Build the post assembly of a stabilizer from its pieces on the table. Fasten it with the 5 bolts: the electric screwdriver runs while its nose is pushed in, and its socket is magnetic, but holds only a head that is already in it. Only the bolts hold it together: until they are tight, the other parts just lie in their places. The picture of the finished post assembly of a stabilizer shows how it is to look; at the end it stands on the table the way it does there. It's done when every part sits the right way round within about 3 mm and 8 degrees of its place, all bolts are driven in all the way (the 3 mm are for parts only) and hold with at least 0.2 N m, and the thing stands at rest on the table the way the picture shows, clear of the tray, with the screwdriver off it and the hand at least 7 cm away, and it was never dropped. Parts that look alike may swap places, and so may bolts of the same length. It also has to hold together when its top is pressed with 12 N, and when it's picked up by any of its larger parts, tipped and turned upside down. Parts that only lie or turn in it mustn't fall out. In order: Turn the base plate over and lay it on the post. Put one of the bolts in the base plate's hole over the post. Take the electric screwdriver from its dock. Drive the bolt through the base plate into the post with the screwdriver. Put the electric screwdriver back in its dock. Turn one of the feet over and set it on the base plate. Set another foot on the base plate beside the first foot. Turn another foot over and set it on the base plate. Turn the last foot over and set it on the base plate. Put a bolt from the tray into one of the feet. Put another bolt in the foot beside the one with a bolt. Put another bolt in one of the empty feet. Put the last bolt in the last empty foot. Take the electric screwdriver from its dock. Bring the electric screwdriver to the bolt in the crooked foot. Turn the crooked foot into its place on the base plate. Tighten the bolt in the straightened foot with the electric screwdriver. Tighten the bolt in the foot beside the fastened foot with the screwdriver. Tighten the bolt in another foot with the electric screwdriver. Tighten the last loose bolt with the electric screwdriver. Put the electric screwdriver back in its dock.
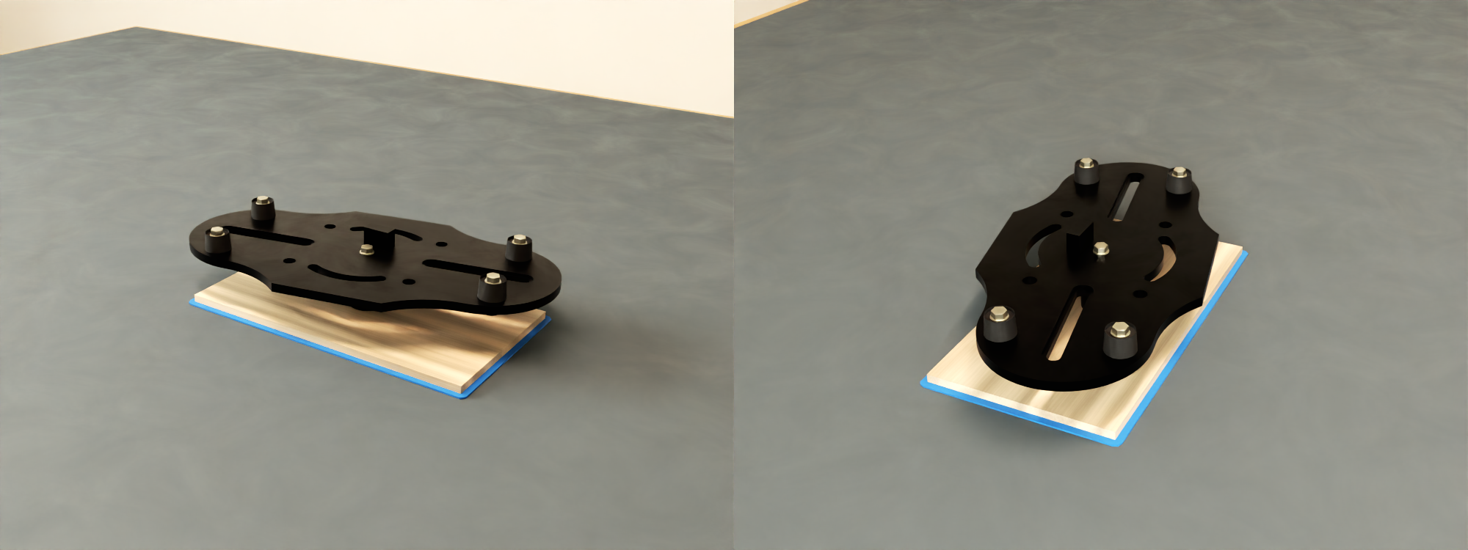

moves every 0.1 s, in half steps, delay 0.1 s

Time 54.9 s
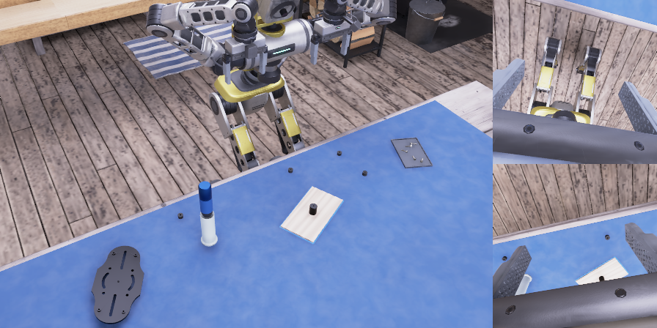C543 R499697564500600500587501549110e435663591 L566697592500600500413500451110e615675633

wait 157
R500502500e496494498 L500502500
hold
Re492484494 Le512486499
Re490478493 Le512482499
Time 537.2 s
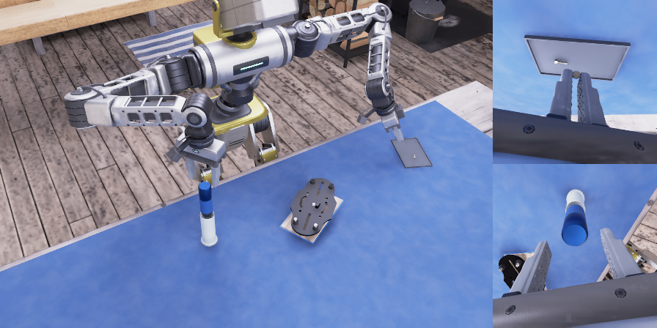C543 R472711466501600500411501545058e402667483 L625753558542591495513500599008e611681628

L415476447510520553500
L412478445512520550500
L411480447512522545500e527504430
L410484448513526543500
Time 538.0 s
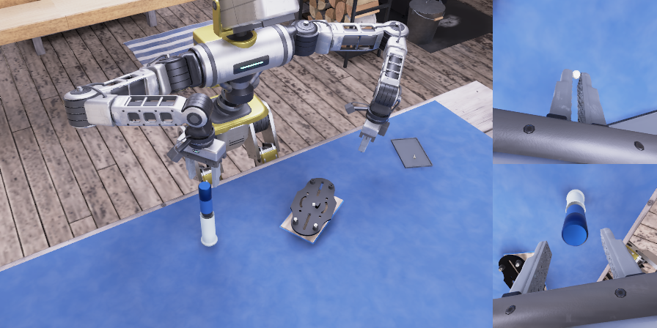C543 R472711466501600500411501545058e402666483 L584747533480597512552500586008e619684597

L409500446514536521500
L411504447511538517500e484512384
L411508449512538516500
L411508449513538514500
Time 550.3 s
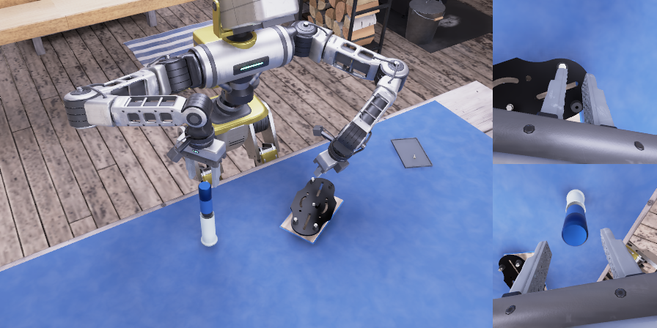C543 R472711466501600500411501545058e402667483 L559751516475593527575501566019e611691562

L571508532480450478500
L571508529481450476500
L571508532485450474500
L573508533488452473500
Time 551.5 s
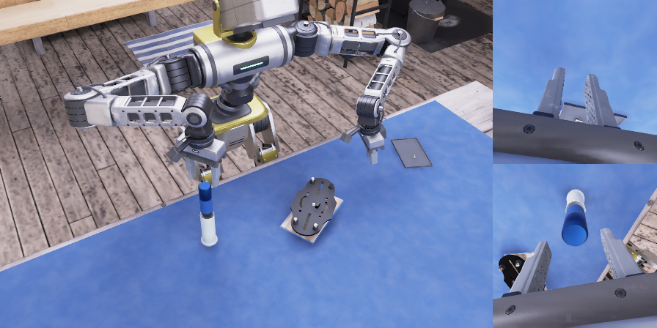C543 R472711466501600500411501545058e402666483 L604756536528596508475500597024e619687596

Re501502498 L568506530512450470500
L568508530514450471500
L568510530517452473500
L568506530519452474500e499504468
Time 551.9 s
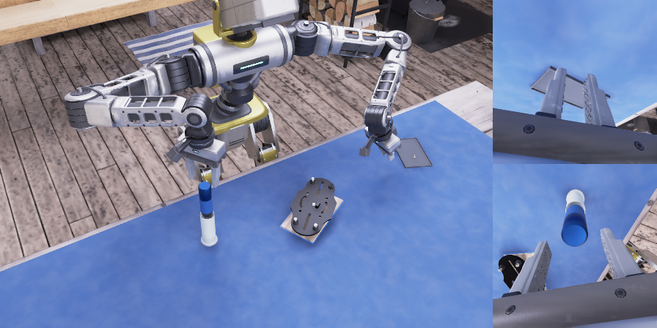C543 R472711466501600500411501545058e402667483 L619758543541586530442500581021e618688591

L567508532521450477500
L568506530523450478505
L566508534524452481500
L562510532525454484500
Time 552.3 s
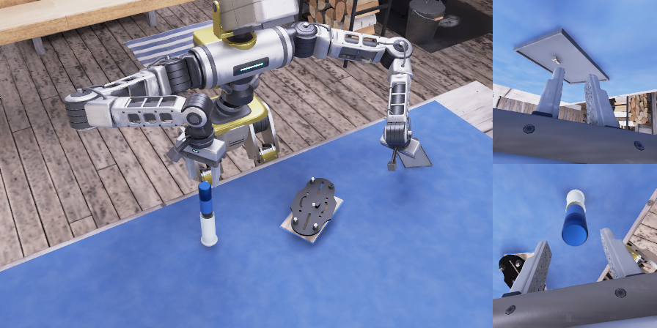C543 R472711466501600500411501545058e402668483 L635760550535571561414499551026e618690584

L555512528523458487497
L544516519519468490500
L527522513512480495500
L513520505505492498500
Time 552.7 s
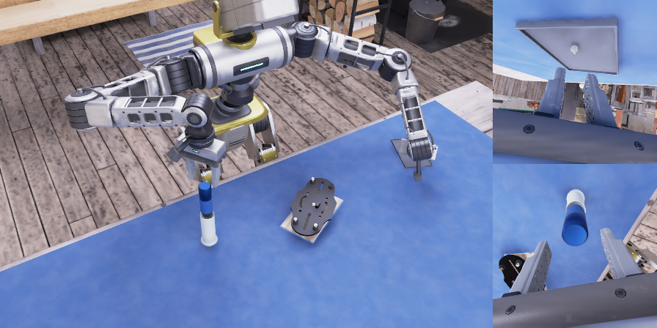C543 R472711466501600500411501545058e402668483 L642763554525561575405499532023e615695575

L504512502501498498500
hold
hold
hold
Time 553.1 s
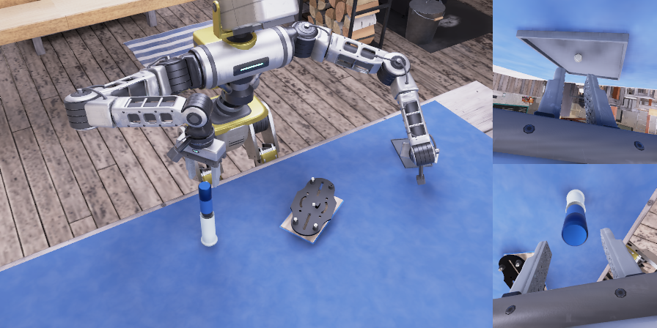C543 R472711466501600500411501545058e402668483 L643764554525561576405500531023e615696574

hold
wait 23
L501504498500496500494
L499510497500490500500
L497516496500490500500
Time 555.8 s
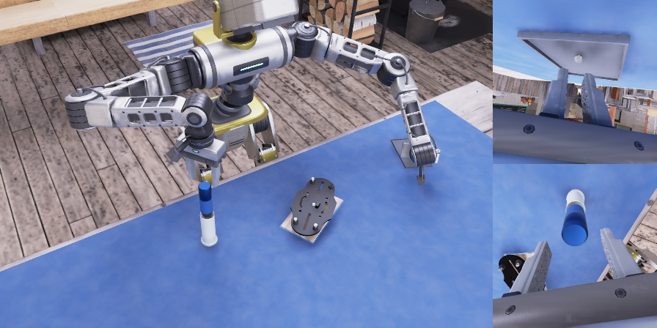C543 R472711466501600500411501545058e402668483 L643765554522561576404500528017e614697573

L499518497500492500500
L502516496
L501514498500498500500
L498510499500500500503
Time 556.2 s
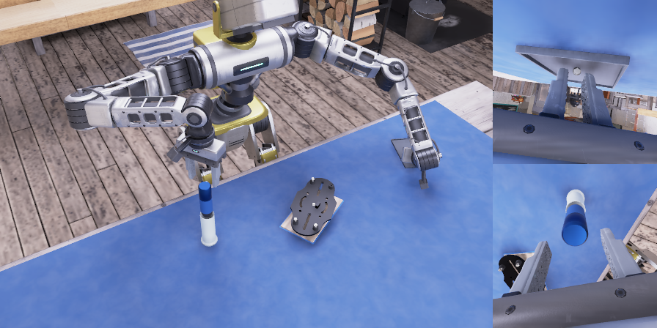C543 R472711466501600500411501545058e402668483 L643769553519560577403500524017e613700570

L500504500
L500502500500500500495
L502502501500500500480
hold
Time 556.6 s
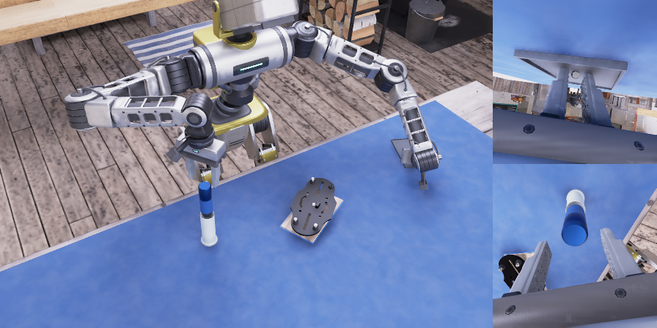C543 R472711466501600500411501545058e402668482 L643769553519560578403500524008e612700570

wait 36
L500500500
L502490501
L498476499497502501500
L484462491492506502500
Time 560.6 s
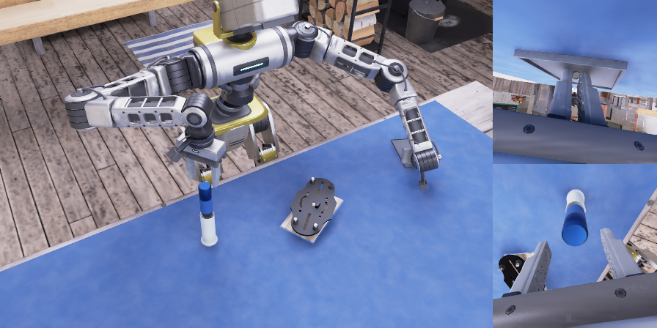C543 R472711466501600500411501545058e402668482 L643768553519560577403500524008e613699572

L465460481484512505500e516462534
L441468466472520510500
L421478457462528516500
L409482453460534519500
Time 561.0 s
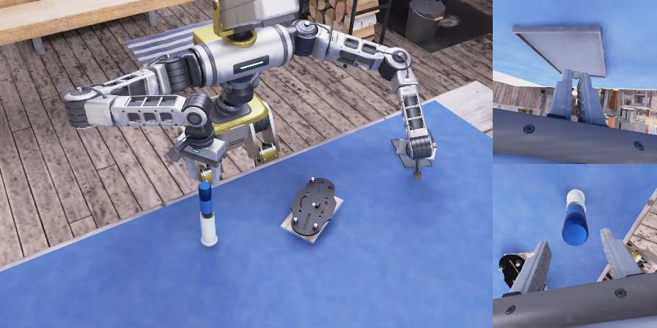C543 R472711466501600500411501545058e402667483 L631760547525576560408500539008e617691581

L407480449458534523500
L408482448461534526500
L410484448462534527500
L411488449463534530500e504488523
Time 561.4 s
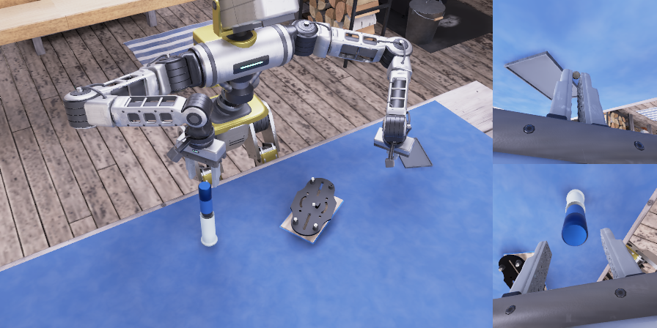C543 R472711466501600500411501545058e402667483 L614756537523591533419500559008e618689588

L411488449464534533500
L411486449467534535500
L412484448470534538500
L415486447472534539500
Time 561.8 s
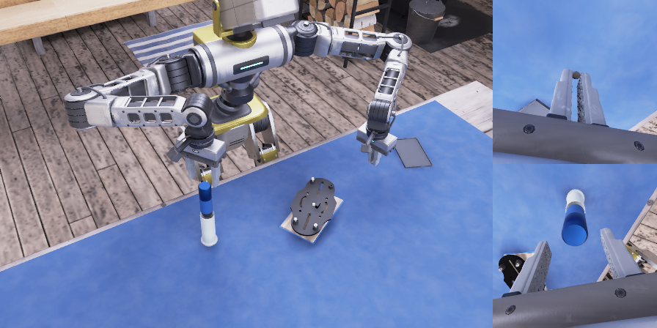C543 R472711466501600500411501545058e402667483 L595753527506600505436500577008e618688591

L417488448474534540500
L417490448475534541500
L417492448479534543500
L423496453483530539500e496518470
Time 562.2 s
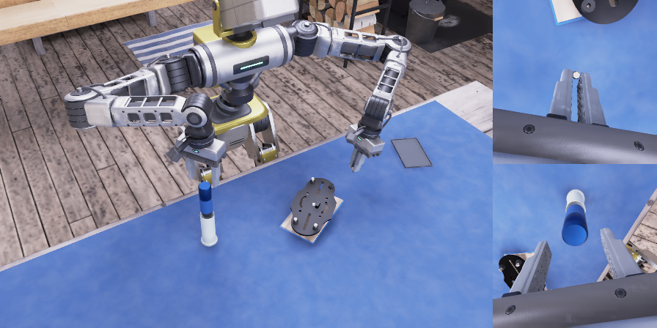C543 R472711466501600500411501545058e402667483 L577750516475596489458500591008e618692588

L436502463487524532500
L459512475493516521500
L481522489496508511500
L495516497
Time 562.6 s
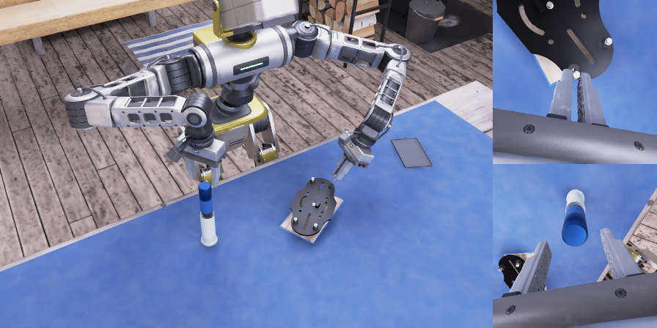C543 R472711466501600500411501545058e402667483 L566751509455588487472500596008e617695583

L500506500
hold
hold
hold
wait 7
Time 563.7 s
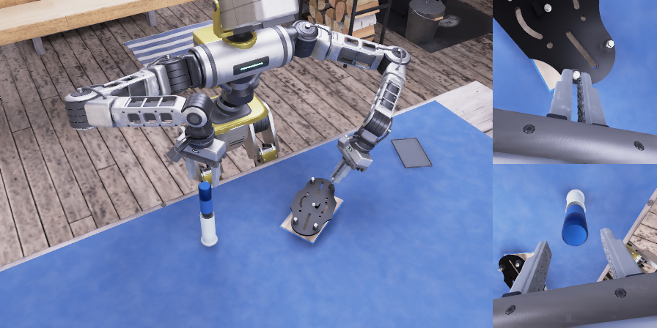C543 R472711466501600500411501545058e402667483 L566753509454588487473500596008e617696583

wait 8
L500504500502500501500
L499508502506500501500
L499510502508500502500
L498508499
L498508499502500501500
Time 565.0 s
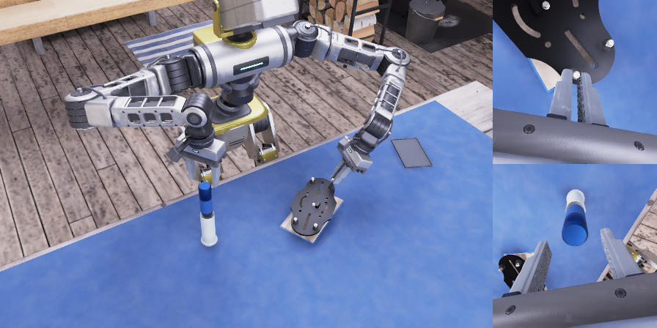C543 R472711466501600500411501545058e402667483 L565754509453588490473496596008e616697581

L500506500
L500504500
L500504500
hold
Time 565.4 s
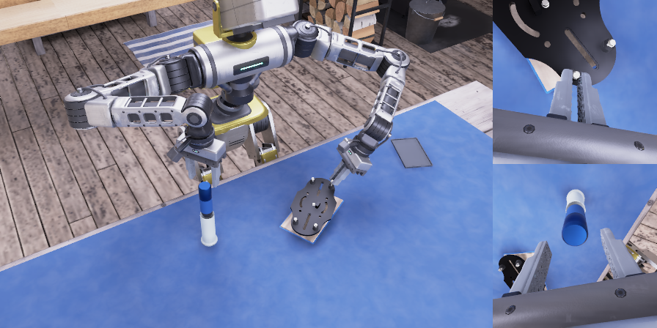C543 R472711466501600500411501545058e402667483 L565756509453588490473496596008e616697581

hold
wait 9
L500504500
L500508500
L500508500
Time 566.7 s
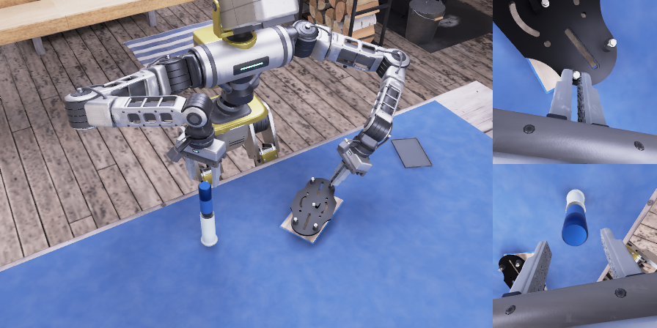C543 R472711466501600500411501545058e402667483 L565756509453588490473496596008e616697581

L500508500500500500515
L500504500500500500507
L500502500
hold
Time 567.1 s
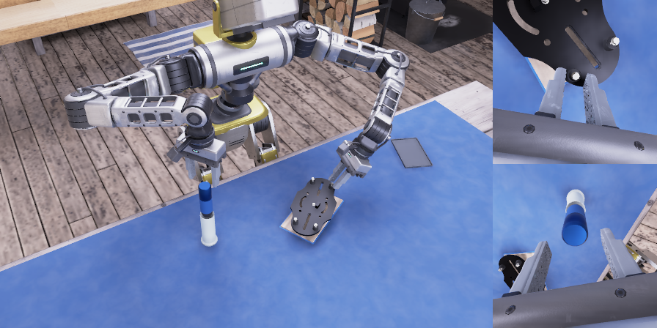C543 R472711466501600500411501545058e402667483 L565758509453588490473496596015e616698581

hold
hold
hold
hold
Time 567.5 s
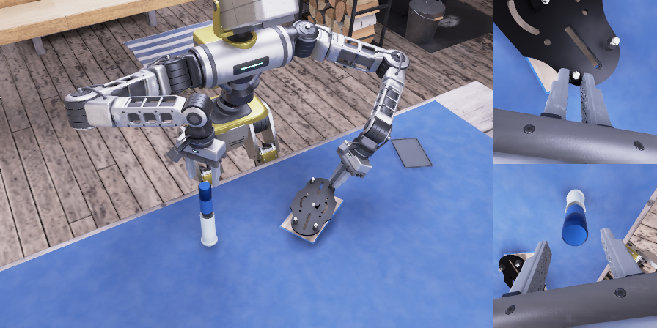C543 R472711466501600500411501545058e402667483 L565758509453588490473496596015e616698581

hold
hold
hold
hold
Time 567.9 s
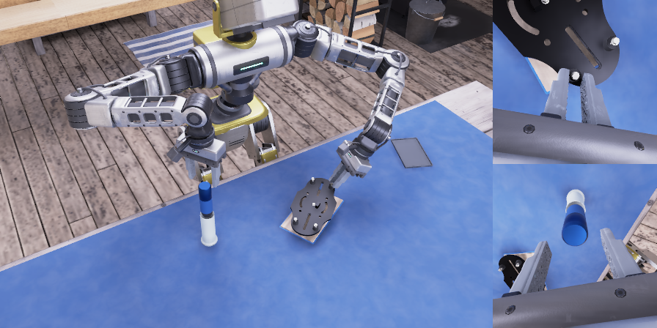C543 R472711466501600500411501545058e402667483 L565758509453588490473496596015e616698581

hold
hold
hold
hold
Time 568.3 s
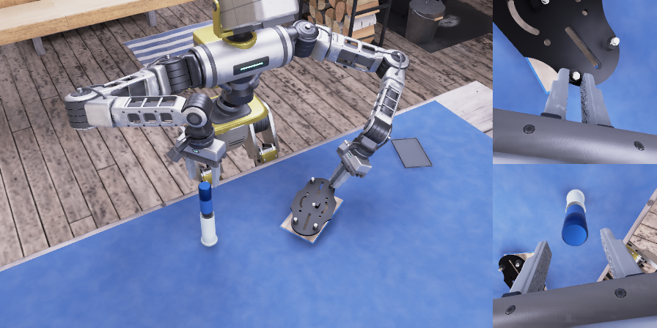C543 R472711466501600500411501545058e402667483 L565758509453588490473496596015e616698581

hold
hold
hold
hold
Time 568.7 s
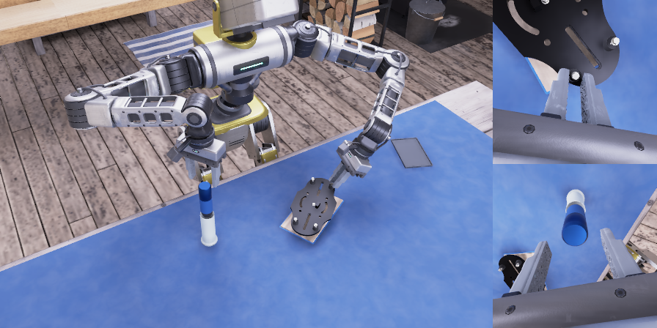C543 R472711466501600500411501545058e402667483 L565758509453588490473496596015e616698581

hold
hold
hold
hold
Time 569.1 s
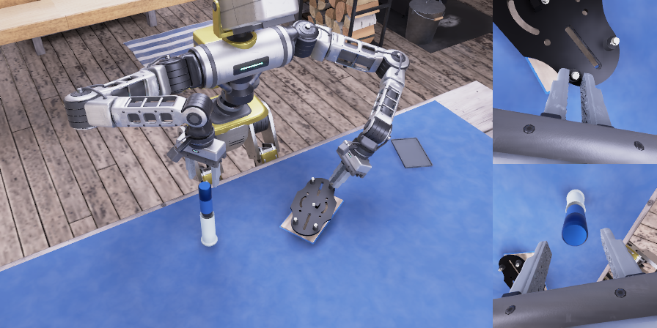C543 R472711466501600500411501545058e402667483 L565758509453588490473496596015e616698581

hold
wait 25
R500508500500500500497
R498528499500500500507
R498550499500500500495
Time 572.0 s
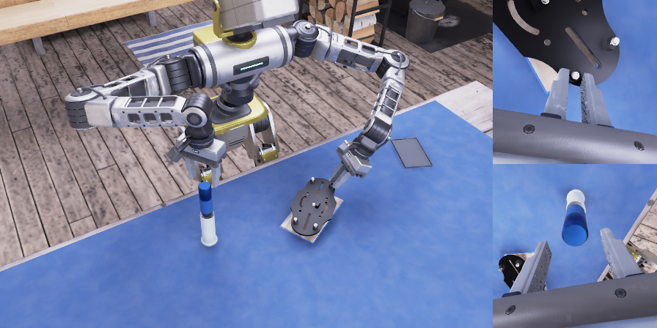C543 R472714466501600500411501545055e402668483 L565758509453588490473496596015e616698581

R500564500
R502568501500500500496e498514499
R500564500
R498554499
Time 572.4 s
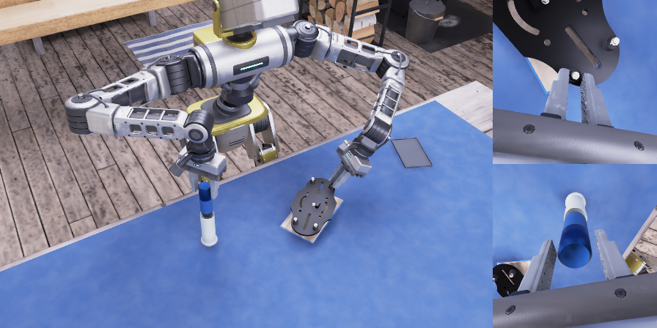C543 R472726466500600500411500545046e402672482 L565758509453588490473496596015e616698581

R499540502
R499526502
R500512500
R500504500500500500503
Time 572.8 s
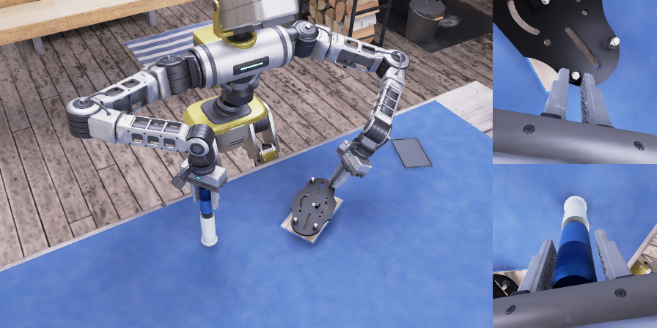C543 R472734466500600500411501545046e401674482 L565758509453588490473496596015e616698581

hold
R500500500500500500460
R500500500500500500460
R500500500500500500460
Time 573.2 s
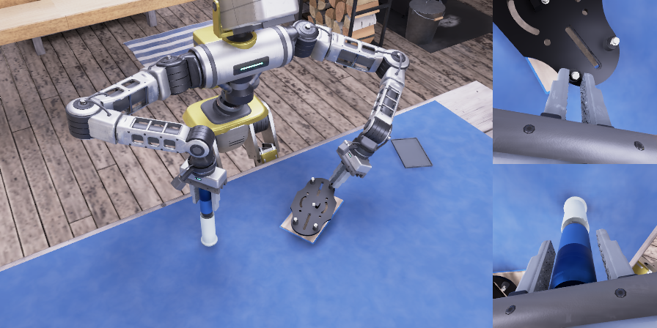C543 R472734466500600500411501545034e401674482 L565758509453588490473496596015e616698581

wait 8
R500498500
R500484500
R500464500
R500440500
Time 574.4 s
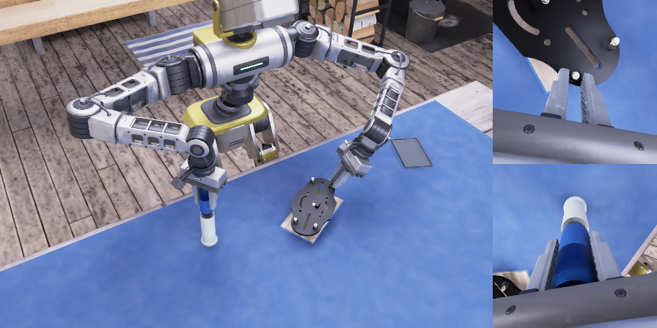C543 R472732466500600500411500545034e401673482 L565758509453588490473496596015e616698581

R500420500
R503410499
R503408499e509466500
R503420499
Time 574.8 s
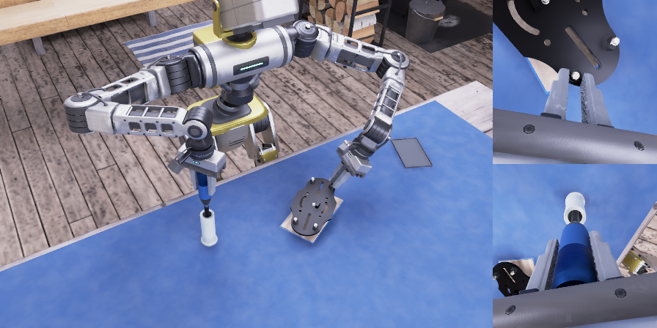C543 R472713466501600500411501545034e402668483 L565758509453588490473496596015e616698581

R502434501
R502454501
R500470500
R500486500
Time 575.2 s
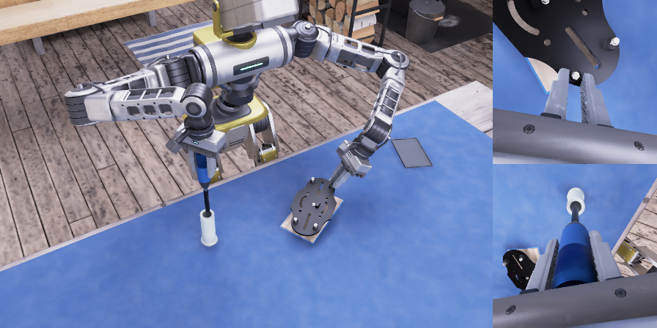C543 R472703466500600500411501545034e404664482 L565758509453588490473496596015e616698581

hold
hold
hold
hold
hold
hold
R500498500
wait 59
R504498502500498500500 L500498500
R520500513500488500500 L500484500
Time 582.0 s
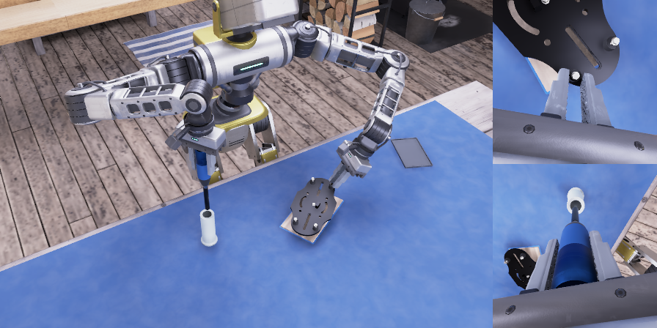C543 R472702466500600500411501545034e404664482 L565758509453588490473496596015e616698581

R542504527500474500500 L502468501
R562506541500462500500 L517460511501500498500
R575510550500456500500 L533460527501500494500
R584512555500452500500e574474469 L555470546501502489500e511468551
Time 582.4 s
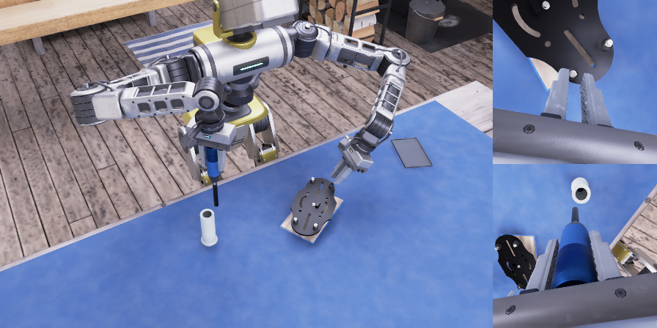C543 R484704474500600500402500521034e413661477 L569750511455589491472496596015e617694585

R587514557500450500500 L574482561500502487500
R587512557500450500500 L584488567501500485500
R587512554501450498500 L585492569503500486500
R588512552501450498500 L585492569503500486500
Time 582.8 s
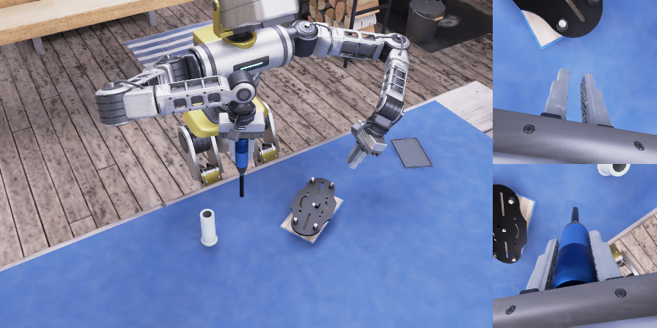C543 R503707486500600500401500484034e432657472 L585747525464593492472498596015e618689600

R588512552498450499500e600488493 L583492570503500486500
R588514555498450499500 L575490563501500485500
R587516557501450498500 L567490552502502488500
R585514558501450498500 L550494538502502492500
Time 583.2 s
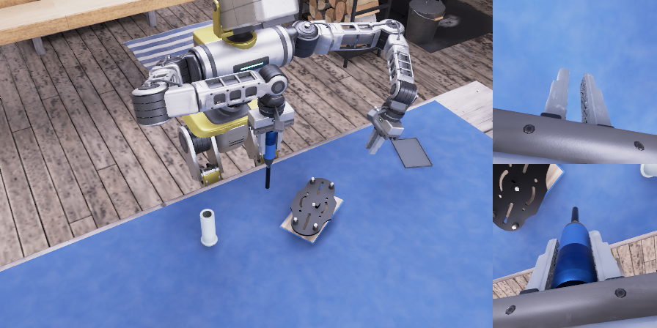C543 R519710496500600499412500453034e454656471 L600745537473596493472500596015e616685614

R581512556499450497500 L535496524501500494500
R581514556498450499500 L517498514
R582516554500452500500
R574514547501456498500
